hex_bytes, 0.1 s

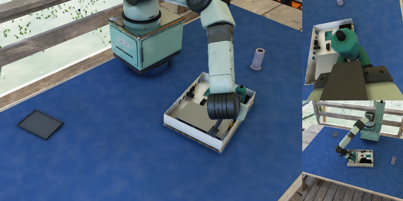R 284 695 714, 42 66 63, 84 -1 -55, 38. Camera 830, 0 68 74, 100 0 0

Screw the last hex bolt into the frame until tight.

8027F980D800800800FEE
